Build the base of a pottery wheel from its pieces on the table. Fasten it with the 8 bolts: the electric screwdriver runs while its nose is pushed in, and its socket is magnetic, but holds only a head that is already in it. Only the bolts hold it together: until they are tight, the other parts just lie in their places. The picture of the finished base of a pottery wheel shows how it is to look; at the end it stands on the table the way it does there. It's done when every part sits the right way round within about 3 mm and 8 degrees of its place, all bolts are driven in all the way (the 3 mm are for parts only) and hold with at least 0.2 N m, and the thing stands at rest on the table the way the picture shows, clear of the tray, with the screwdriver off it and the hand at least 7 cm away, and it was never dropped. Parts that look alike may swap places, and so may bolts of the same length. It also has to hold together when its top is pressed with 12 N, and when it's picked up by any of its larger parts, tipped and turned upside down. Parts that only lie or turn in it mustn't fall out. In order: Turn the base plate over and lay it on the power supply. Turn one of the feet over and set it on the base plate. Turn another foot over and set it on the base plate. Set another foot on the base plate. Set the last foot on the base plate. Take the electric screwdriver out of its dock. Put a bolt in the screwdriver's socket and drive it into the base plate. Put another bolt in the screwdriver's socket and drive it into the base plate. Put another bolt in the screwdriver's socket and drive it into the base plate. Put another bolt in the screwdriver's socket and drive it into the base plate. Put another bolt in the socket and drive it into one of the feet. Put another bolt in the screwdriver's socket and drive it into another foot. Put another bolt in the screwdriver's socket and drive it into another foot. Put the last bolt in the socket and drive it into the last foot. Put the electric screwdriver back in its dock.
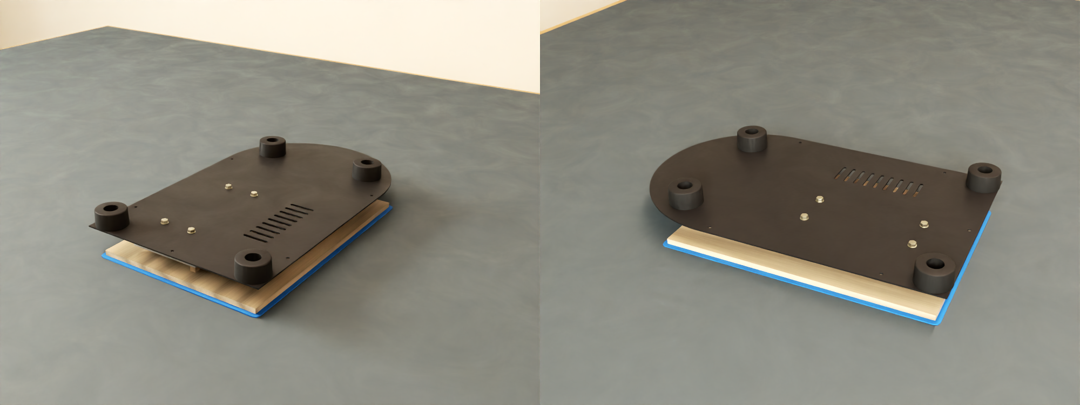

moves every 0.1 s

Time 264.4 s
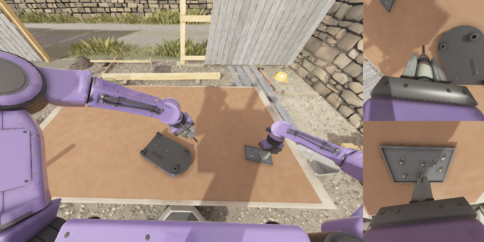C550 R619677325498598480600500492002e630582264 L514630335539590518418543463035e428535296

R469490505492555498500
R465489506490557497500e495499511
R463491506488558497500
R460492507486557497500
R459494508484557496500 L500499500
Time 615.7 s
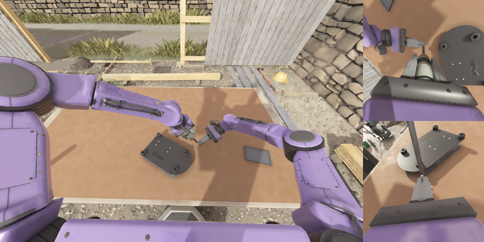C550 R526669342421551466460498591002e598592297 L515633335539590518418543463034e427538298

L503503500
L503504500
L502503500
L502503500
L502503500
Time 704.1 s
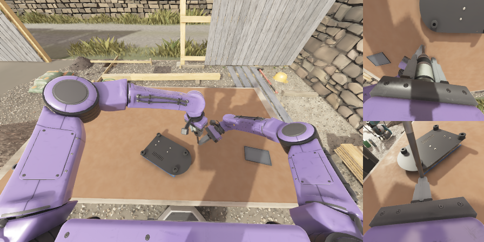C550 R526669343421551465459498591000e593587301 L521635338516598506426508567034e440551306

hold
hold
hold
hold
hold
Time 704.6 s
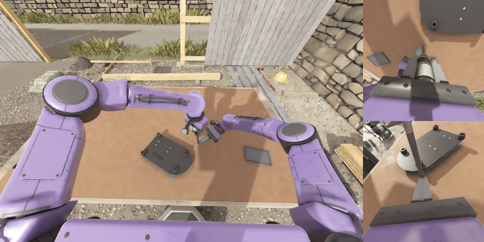C550 R526669343421551465459498591000e593587301 L521635338516598507426508567034e440551306

L500500500
hold
hold
L500499500
Le497503501
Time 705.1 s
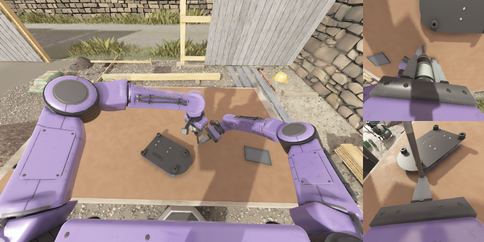C550 R526669343421551465459498591000e593587301 L521635338516598506426508567034e440552306

hold
hold
hold
hold
hold
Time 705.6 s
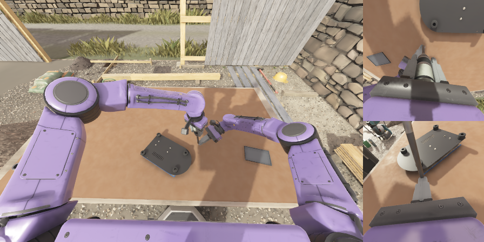C550 R526669343421551465459498591000e593587301 L521635338517598506426508567034e440552306

hold
hold
hold
hold
hold
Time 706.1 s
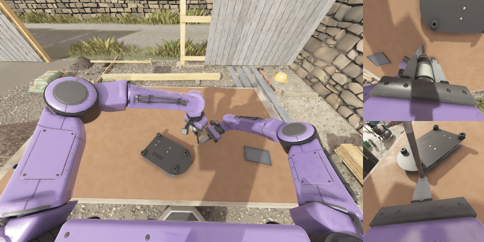C550 R526669343421551465459498591000e593587301 L521634338517598506426508567034e440553306

hold
hold
hold
hold
hold
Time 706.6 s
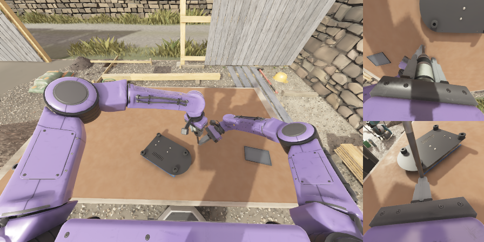C550 R526669343421551465459498591000e593587301 L521634338517598506426508567034e440552306

hold
hold
hold
hold
hold
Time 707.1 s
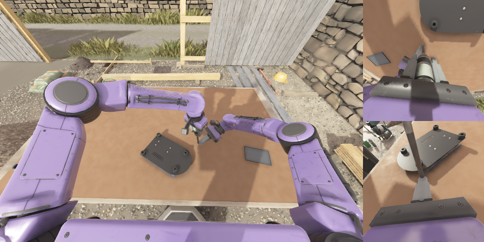C550 R526669343421551465459498591000e593587301 L521635338516598507426508567034e440552306

hold
hold
hold
hold
hold
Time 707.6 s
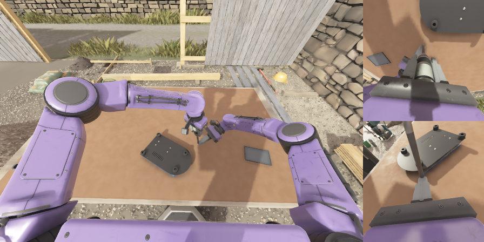C550 R526669343421551465459498591000e593587301 L521635338517598506426508567034e440553306

hold
hold
hold
hold
hold
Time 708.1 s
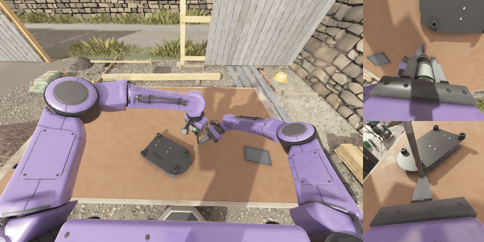C550 R526669343421551465459498591000e593587301 L521635338516598506426508567034e440552306

hold
hold
hold
hold
hold
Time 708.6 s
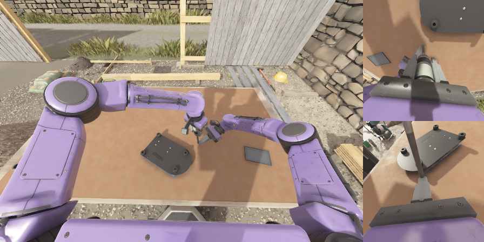C550 R526669343421551465459498591000e593587301 L521635338517598506426508567034e440553306

hold
hold
hold
hold
R500500500500500500514
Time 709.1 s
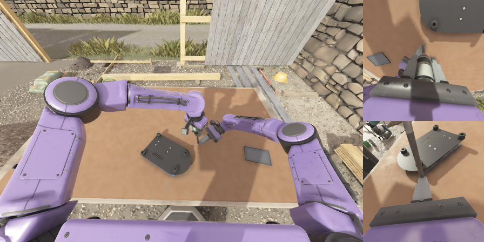C550 R526669343421551465459498591000e593587301 L521635338516598506426508567034e440552306

R500500500500500500510
hold
L500499499
R501498500 L500497499
R505496501 L500495499
R512493504 L498492498499497500500
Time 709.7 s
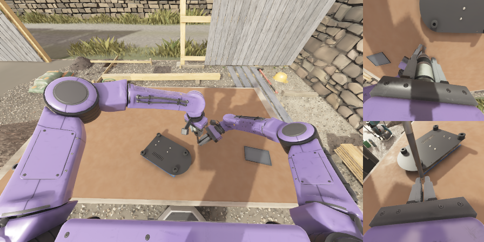C550 R527669343421551465459498591010e593587301 L521634338516598507426508567034e440552306

R522490507 L494492496497490501500
R533489509 L489493493495478502500
R544490510 L483497489492464503500
R551494507 L478500486491453505500e502478490
R555499503 L474503485491446506500
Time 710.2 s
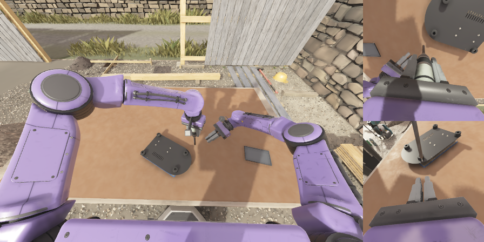C550 R541665346421551465459498591010e597586299 L517632335512599504407509536034e440546303

R553503500 L474505486492445507500
R547505498 L476506488495447507500e510479488
R537504498 L482509492497458506500
R527503497 L489512495499474504500
R517501499 L495512498
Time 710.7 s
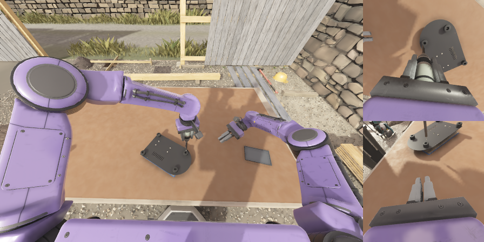C550 R559666346421551465459498591010e600589296 L510636332501600501405501470034e443539300

hold
L499503500
hold
hold
hold
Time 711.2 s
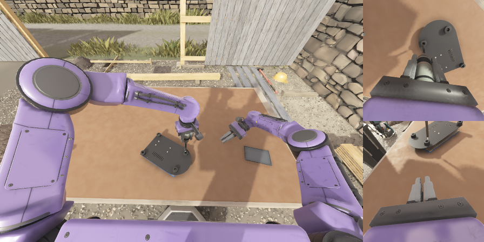C550 R561666346421551465459498591010e600590296 L510638331501600501406501467034e444539300

hold
hold
hold
hold
hold
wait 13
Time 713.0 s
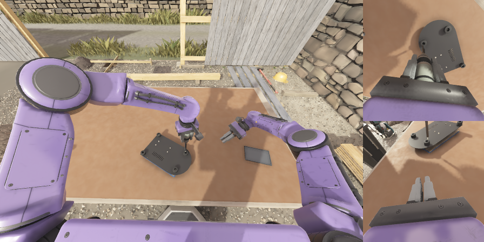C550 R561666346421551465459498591010e600590296 L510638331501600501406501467034e444539300

hold
hold
hold
hold
hold
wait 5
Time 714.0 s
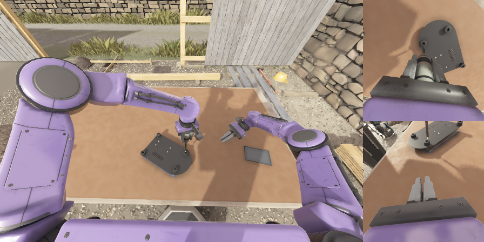C550 R561666346421551465459498591010e600590296 L510638331501600501406501467034e444539300

hold
hold
hold
hold
hold
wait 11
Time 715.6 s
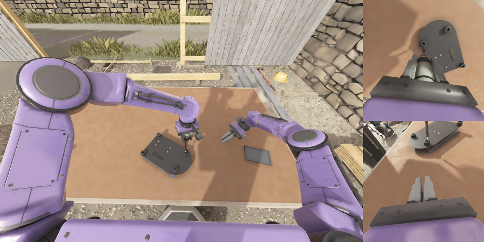C550 R561666346421551465459498591010e600590296 L510638331501600501406501467034e444539300

hold
hold
hold
hold
hold
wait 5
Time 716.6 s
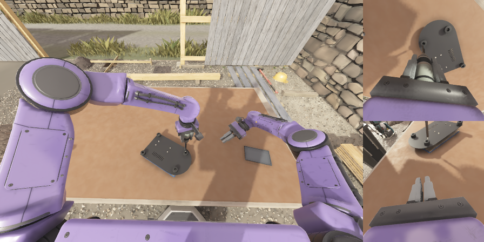C550 R561666346421551465459498591010e600590296 L510638331501600501406501467034e444539300

hold
hold
hold
hold
hold
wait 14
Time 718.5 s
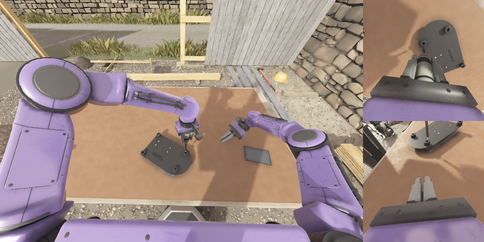C550 R561666346421551465459498591010e600590296 L510638331501600501406501467034e444539300

L500499499
L501499498
L501500496
L501501496
L501503496
L501504497
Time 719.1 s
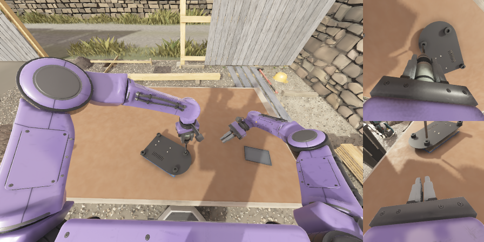C550 R561666346421551465459498591010e600590296 L510639330501600501406501467034e444539300

L500505498
L500505499
L500505499
L500504499
L500503499
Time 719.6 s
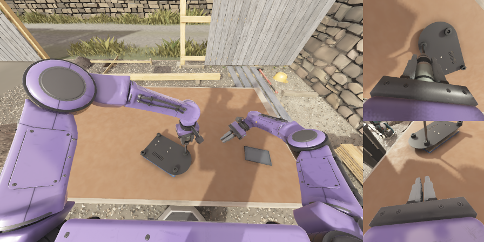C550 R561666346421551465459498591010e600590296 L510641330501600501406501467034e445540300

L500502500
L500502500
L500503500
L499504499
L499505499
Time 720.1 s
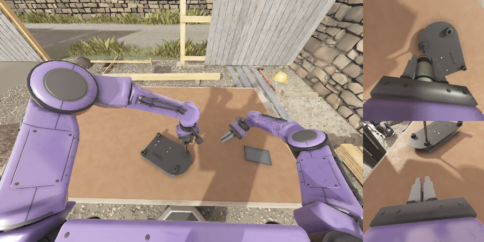C550 R561666346421551465459498591010e600590296 L510643330501600501406501467034e446540300

L499505499
L500504499
L500499500
hold
hold
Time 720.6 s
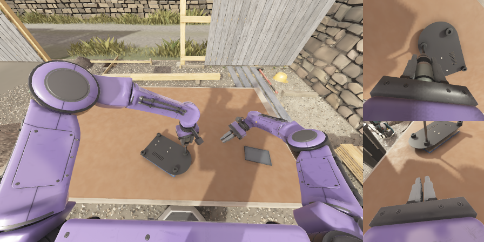C550 R561666346421551465459498591010e600590296 L510644330500600501406501467034e446541301

hold
hold
hold
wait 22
L499498500
L500497500
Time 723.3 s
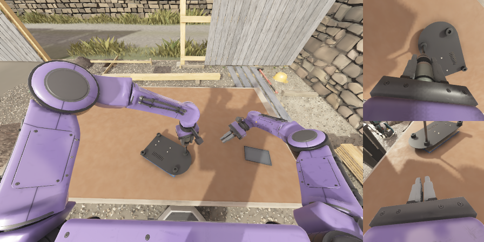C550 R561666346421551465459498591010e600590296 L510643330501600501406501467034e446541300

hold
L501498499
hold
hold
L500500499
L499502500
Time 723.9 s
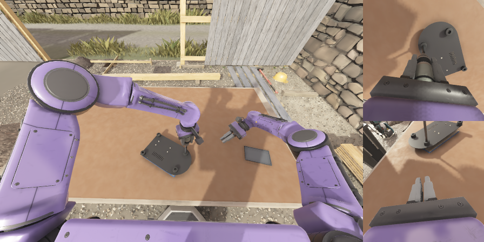C550 R561666346421551465459498591010e600590296 L510643330501600501406501467034e446540300

L499504500
L499505500
L500499500
hold
hold
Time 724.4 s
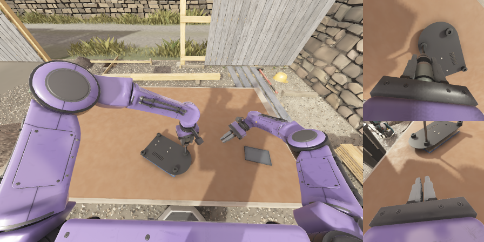C550 R561666346421551465459498591010e600590296 L510644330501600501406501467034e446541301

hold
hold
hold
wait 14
L500501500
L500503500
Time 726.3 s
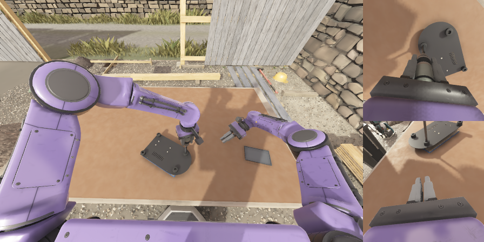C550 R561666346421551465459498591010e600590296 L510644330501600501406501467034e446541301

L500505500
L500506500
hold
hold
hold
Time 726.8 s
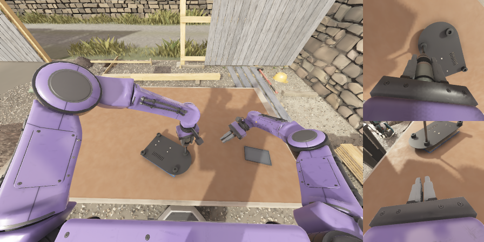C550 R561666346421551465459498591010e600590297 L510645330500600501406501467034e447541301

hold
hold
hold
hold
hold
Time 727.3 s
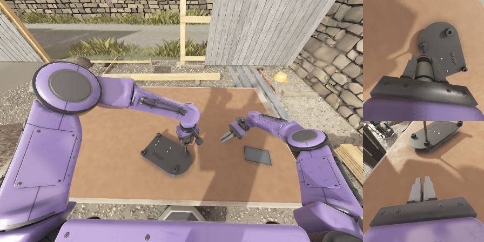C550 R561666346421551465459498591010e600590296 L510645330500600501406501467034e447541301

hold
hold
L500501500
L500498500
L500497500
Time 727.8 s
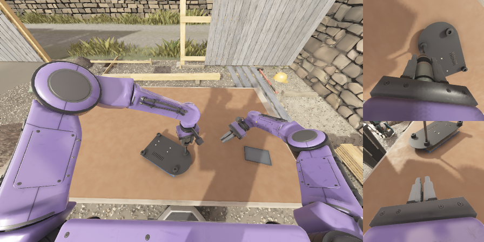C550 R561666346421551465459498591010e600590296 L510644330500600501406501467034e447541301

hold
hold
hold
hold
hold
